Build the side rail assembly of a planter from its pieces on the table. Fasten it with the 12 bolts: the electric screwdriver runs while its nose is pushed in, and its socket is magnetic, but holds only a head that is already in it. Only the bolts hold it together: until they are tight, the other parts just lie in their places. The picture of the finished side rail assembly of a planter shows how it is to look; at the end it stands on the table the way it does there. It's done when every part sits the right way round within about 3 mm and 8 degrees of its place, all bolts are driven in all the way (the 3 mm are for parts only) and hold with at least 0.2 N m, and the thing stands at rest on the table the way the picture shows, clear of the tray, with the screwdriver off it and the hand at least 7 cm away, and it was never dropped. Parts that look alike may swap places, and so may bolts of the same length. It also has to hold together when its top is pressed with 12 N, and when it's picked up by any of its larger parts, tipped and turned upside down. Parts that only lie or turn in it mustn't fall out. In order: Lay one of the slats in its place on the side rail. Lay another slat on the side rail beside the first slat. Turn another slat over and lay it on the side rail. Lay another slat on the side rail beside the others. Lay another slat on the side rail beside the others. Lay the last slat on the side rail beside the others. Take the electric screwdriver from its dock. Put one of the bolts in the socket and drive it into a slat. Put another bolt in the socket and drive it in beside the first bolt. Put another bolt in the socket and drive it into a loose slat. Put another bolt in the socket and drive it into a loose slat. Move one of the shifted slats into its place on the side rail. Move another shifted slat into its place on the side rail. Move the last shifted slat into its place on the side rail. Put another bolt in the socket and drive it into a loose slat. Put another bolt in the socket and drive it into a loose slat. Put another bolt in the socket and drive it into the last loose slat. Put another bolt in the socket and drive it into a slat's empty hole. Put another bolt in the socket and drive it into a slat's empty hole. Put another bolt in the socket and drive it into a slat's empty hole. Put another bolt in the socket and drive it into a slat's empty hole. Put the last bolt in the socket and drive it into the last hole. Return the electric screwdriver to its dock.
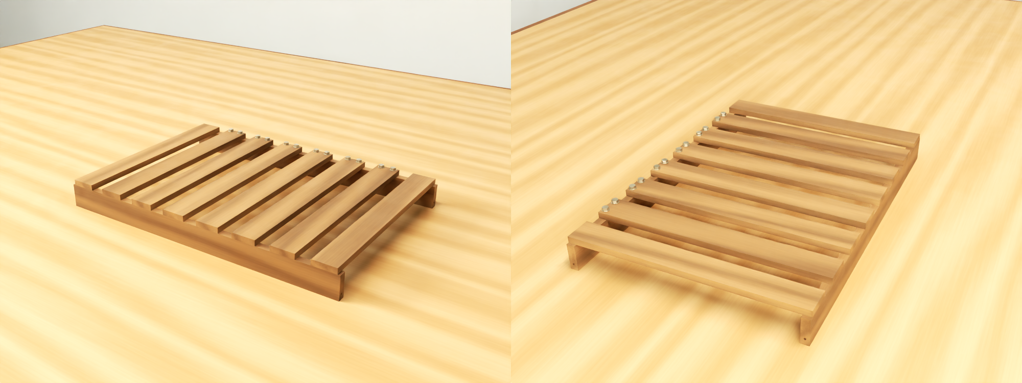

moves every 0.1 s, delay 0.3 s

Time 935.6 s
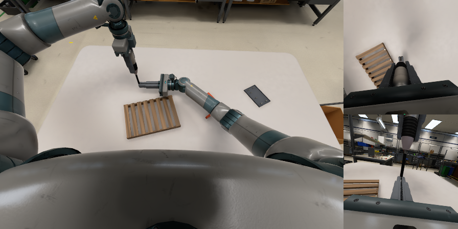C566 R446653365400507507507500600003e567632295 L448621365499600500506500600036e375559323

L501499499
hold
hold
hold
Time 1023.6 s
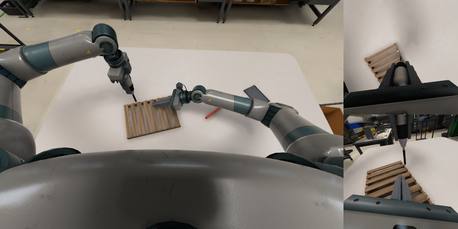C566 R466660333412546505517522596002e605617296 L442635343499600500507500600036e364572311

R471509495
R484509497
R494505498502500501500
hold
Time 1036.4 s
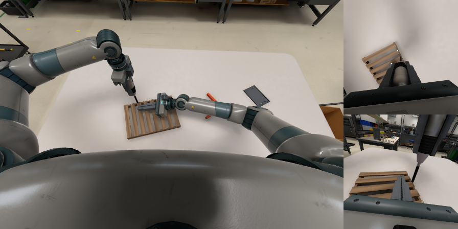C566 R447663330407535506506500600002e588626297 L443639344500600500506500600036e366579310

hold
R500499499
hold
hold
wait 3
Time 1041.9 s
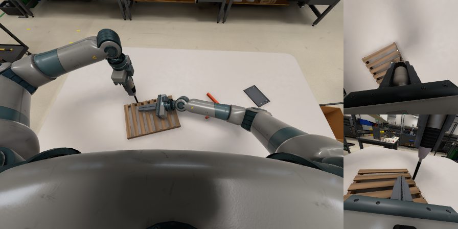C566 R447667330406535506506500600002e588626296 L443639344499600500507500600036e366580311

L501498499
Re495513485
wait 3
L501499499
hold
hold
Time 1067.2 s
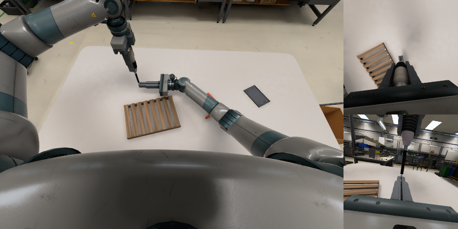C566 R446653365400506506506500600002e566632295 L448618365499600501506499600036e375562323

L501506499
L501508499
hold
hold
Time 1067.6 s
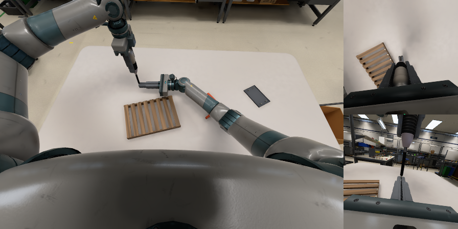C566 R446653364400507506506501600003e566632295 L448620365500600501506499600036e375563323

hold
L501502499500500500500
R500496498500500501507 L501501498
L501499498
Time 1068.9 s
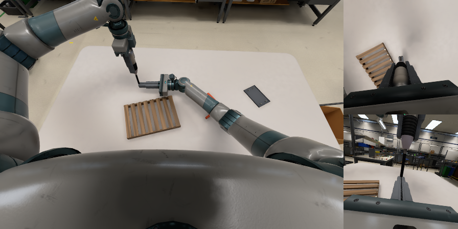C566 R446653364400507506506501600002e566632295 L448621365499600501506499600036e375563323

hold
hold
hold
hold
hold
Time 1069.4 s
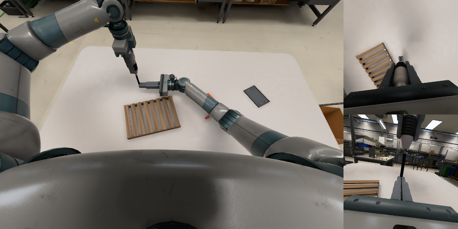C566 R446654364400507506506501600002e565632295 L448621365499600501506499600036e375566322

hold
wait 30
R501498499500500501514
R501498499500500501513
hold
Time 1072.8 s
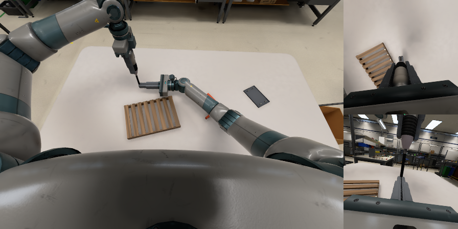C566 R446654364400507506506501600002e565633295 L448622365499600501506499600036e375566322

hold
hold
hold
R503499498
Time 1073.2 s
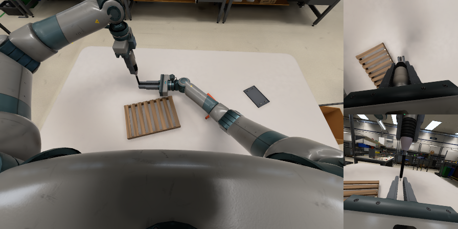C566 R446654365400506506506501600016e565633295 L448622365499600501506499600036e375566322

R507498498
R515497498
R525496499
R538496498501500498500 L500497496
R550498496502500495500 L497498491
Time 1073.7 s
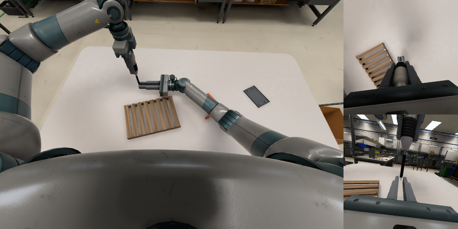C566 R447654364400506506506501600015e566633295 L448622365499600501506499600036e375566322

R560500494503499491500 L492498481
R565503493504499488500 L485498468
R567504493504499486497 L479499456
R570504493505499485500 L476503447
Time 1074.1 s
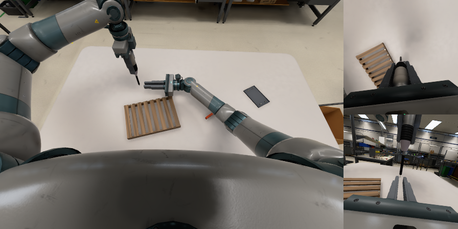C566 R459653364401509506506499600015e579632293 L447622364499600501506499600036e374566321

R570503493505498484497 L478510449
R570504493504498484500 L482518459
R569505493504497484500 L488525472
R571506494504497484500 L492528485
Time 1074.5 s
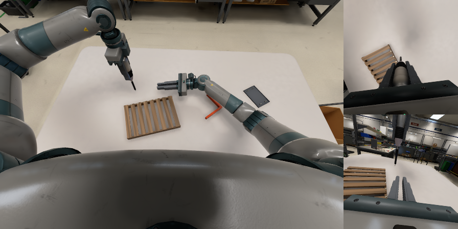C566 R477655362403522506505495600012e594627291 L442622353499600502506498600036e366567315

R572507494504497484500 L496526493
R573507494504497484500 L497520497
R571507493504497484500 L499512498
R571507493504497483500 L499505498
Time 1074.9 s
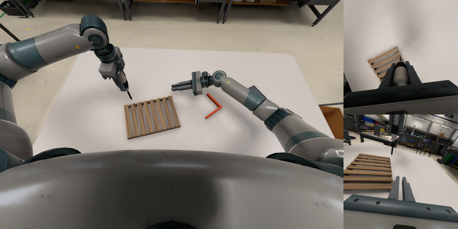C566 R502657361409540506501489599011e615615289 L437631343499600501506499600036e359571307

R570507493504497483500
R571506495503496483500
R571506495503496484500
R572505494503496484500
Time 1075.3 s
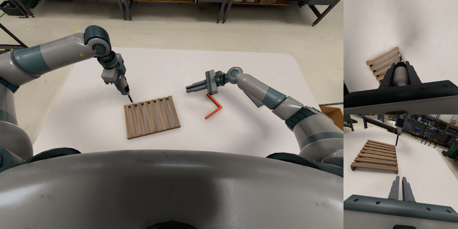C566 R524660359417556505496485599011e628605285 L436635342499600501506499600036e359573306

R572503493503496484500
R572501493503496484500 L500498499
R572501493503495483500
R572502494502495483500
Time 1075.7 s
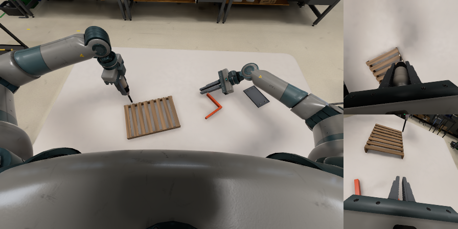C566 R544661357426567505490483598011e634599282 L436636342499600501506499600036e359573306

R572503495502495483500
R573504495502496484500
R574503496502495484500
R575503496502495483500
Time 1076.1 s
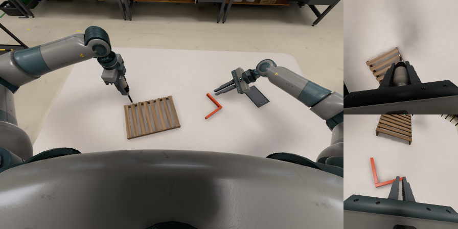C566 R566662356439579504482482597011e642590277 L436636342499600501506499600036e359573306

R574502497502495483500
R574502496501495483500
R574501496501495483500
R573502494501495483500
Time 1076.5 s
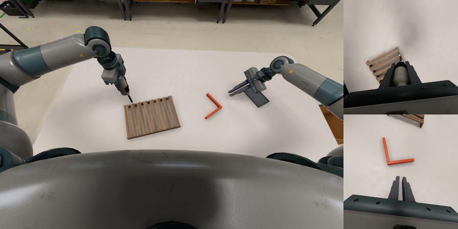C566 R593664354456590503474484595011e647582273 L436636342499600501506499600036e359573306

R573503493501495483500
R572503493500495483500
R571503494500494484500
R570502493500495484500
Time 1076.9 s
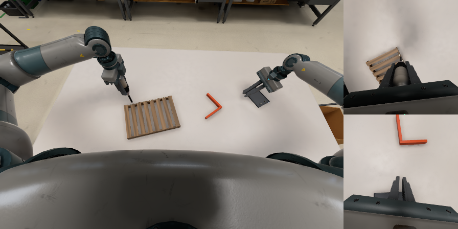C566 R616665353472596502466488593011e650578270 L436636342499600501506499600036e359573306

R567504492500495485500
R559509492500495486500
R546513494500496488500
R528514497
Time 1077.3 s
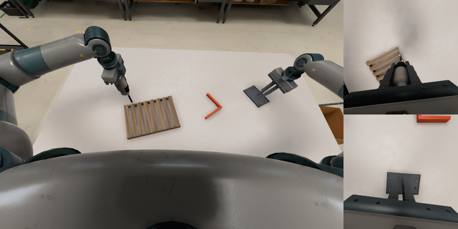C566 R639666351488599501459494591011e652575269 L436636342499600501506499600036e359573306

R513511499
hold
hold
R499500499
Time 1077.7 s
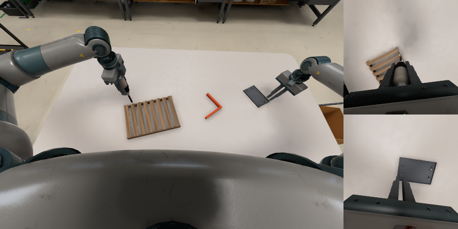C566 R653670350500600500455500589011e651576269 L436636342499600501506499600036e359573306

hold
hold
hold
hold
hold
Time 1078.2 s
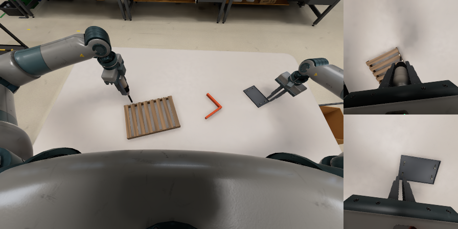C566 R653671350501600500455500589011e651576269 L436636342499600501506499600036e359573306

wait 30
L501499498
L502501498
L502502497
L502503498
L501502498
L500502498
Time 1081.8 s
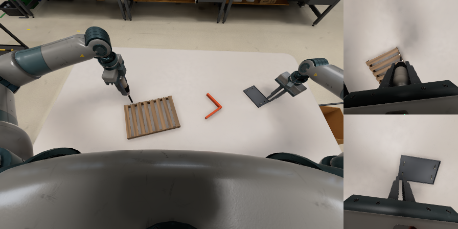C566 R653671350501600500455500589011e651576269 L436636342499600501506499600036e359573307

L500502499
L499502499
L499502499
L499502499
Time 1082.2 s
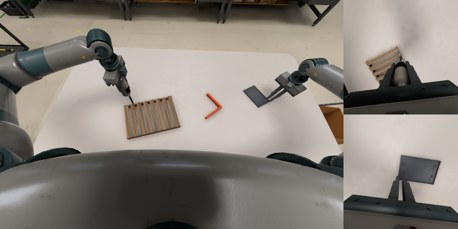C566 R653671350501600500455500589011e651576269 L437637342499600501506499600036e359574307

hold
hold
hold
hold
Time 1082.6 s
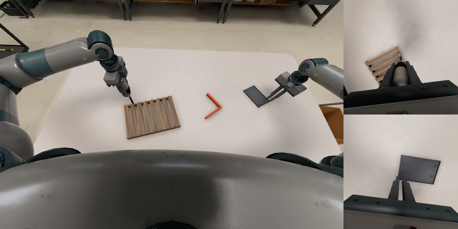C566 R653671350501600500455500589011e651576269 L436639342499600501506499600036e359575306

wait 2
Le502510500
Re500498504
hold
L500499499
L500501499
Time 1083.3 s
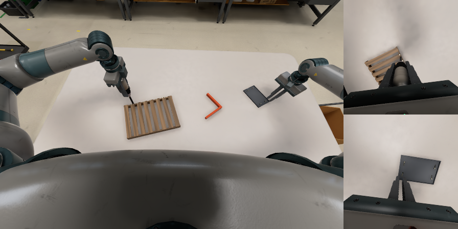C566 R653671350501600500455500589011e651576269 L437639342499600501506499600036e359576306

L500503499
L499504499
L499505499
L499505498
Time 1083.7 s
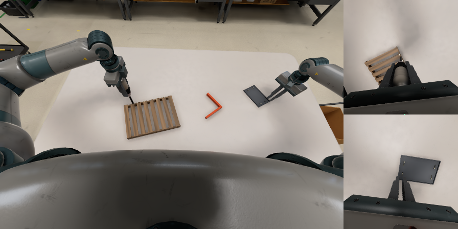C566 R653671350501600500455500589011e652575269 L437639342499600501506499600036e360576306

hold
hold
L499502499
hold
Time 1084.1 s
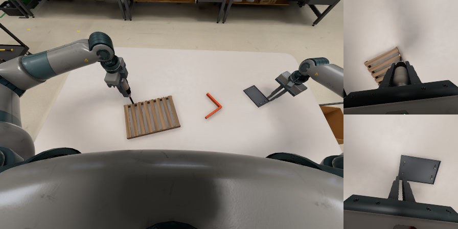C566 R653671350501600501455500589011e651575269 L437640342499600501506499600036e360577306

L499503498
hold
L499503498
hold
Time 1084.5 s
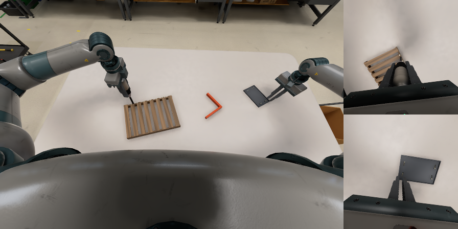C566 R653671350501600500455500589011e651575270 L436640342499600501506499600036e360577306

hold
hold
hold
hold
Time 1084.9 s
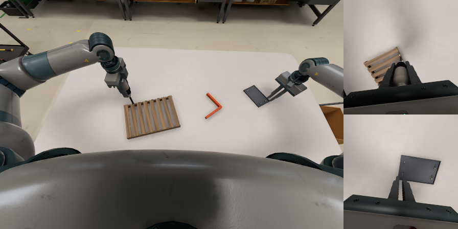C566 R653671350501600500455500589011e651575270 L436640342499600501506499600036e360577306

hold
hold
hold
hold
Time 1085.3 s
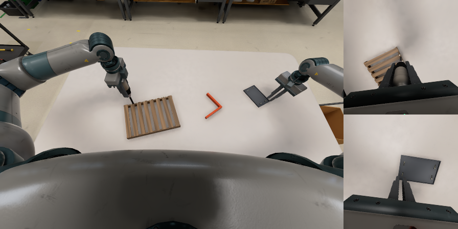C566 R653671350501600500455500589011e651575270 L436640342499600501506499600036e360577306

Le503516496
L499503498
hold
hold
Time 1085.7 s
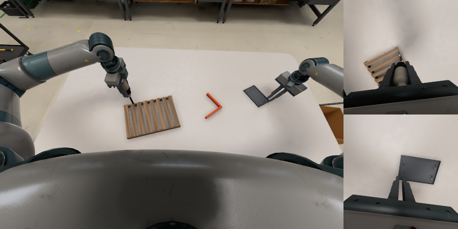C566 R653671350501600500455500589011e651575269 L436640342499600501506499600036e360577306

hold
hold
hold
L499503498
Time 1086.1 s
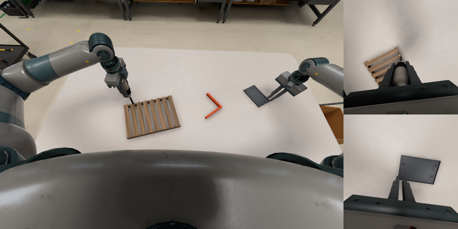C566 R653671350501600500455500589011e651575269 L436640342499600501506499600036e360581305

hold
hold
hold
L499503499
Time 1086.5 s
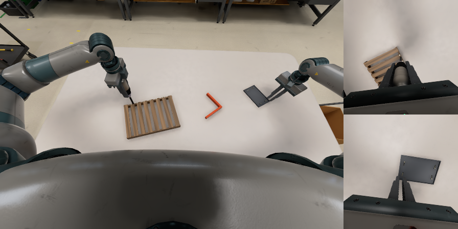C566 R653671350501600500455500589011e651575269 L436640342499600501506499600036e360581305

hold
hold
L499503498
hold
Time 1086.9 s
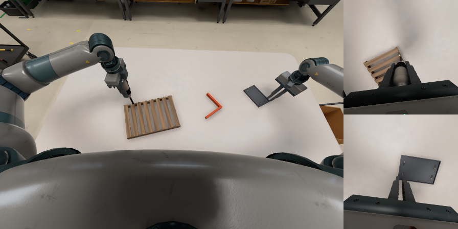C566 R653671350501600500455500589011e651575270 L436640342499600501506499600036e360581305

hold
hold
hold
hold
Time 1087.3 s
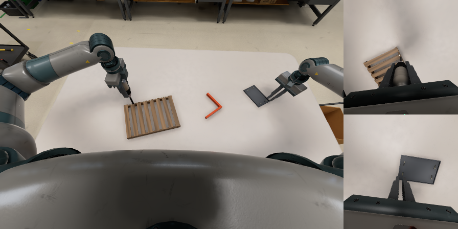C566 R653671350501600500455500589011e651575270 L436640342499600501506499600036e360581305

L499503498
hold
hold
hold
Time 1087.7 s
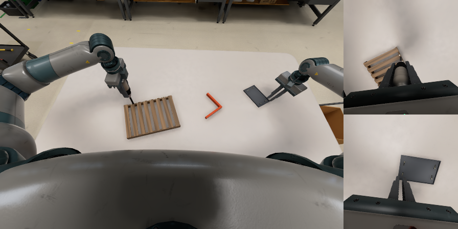C566 R653671350501600500455500589011e651575270 L436641342499600501506499600036e360581305

L499503498
hold
hold
hold
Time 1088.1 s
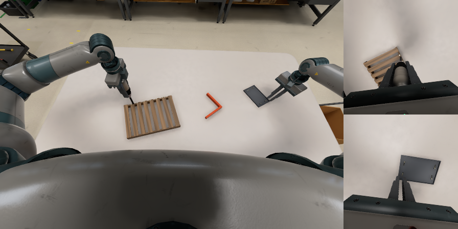C566 R653671350501600500455500589011e651575270 L436641342499600501506499600036e360581305

L499503498
hold
hold
L499503498
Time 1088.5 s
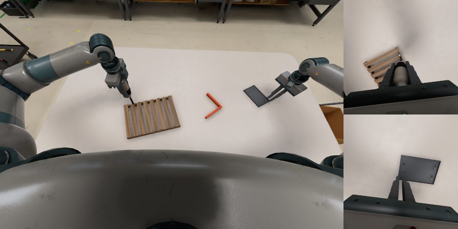C566 R653671350501600500455500589011e651575270 L436641342499600501506499600036e360581305

hold
hold
hold
hold
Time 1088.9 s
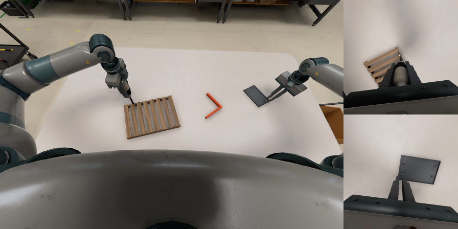C566 R653671350501600500455500589011e651575270 L436641342499600501506499600036e360581305

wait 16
R499499499499500500500
R497500499498500499500
R496502499496500498500
R494503500495500497500 L499503499
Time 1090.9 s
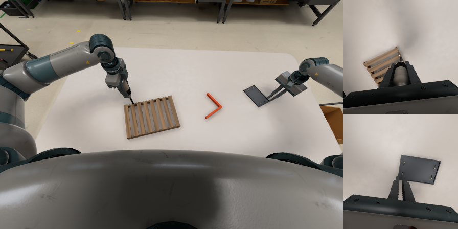C566 R653671350501600500455500589011e651575270 L436641342499600501506499600036e360581305

R494503499494500497500
R494503499494500497500
R494503499494500497500 L499503498
R494504499495500497500
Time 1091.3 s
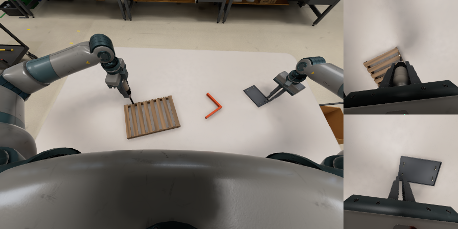C566 R652672350503600495455505589011e650576273 L436641342499600501506499600036e360581305

R496503499
R497503499
R499504499
R500504499
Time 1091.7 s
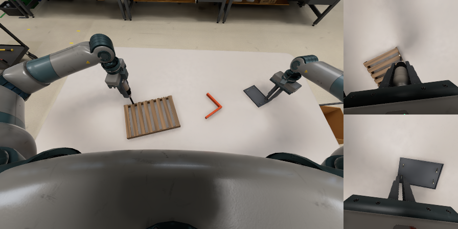C566 R650673350506599490455512589011e648578277 L436641342499600501506499600036e360581305

R499504499
R499503499
hold
hold
